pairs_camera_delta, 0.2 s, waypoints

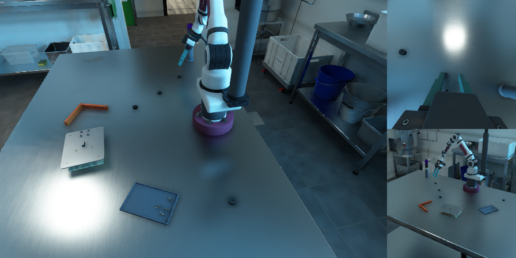R -68 -362 1128, -46 62 63, 10 -67 73, 36. Camera 588, 0 -73 -68

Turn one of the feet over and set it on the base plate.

position x=-2 y=+35 z=+14 rotation rx=+0.5 ry=-3.9 rz=-2.7
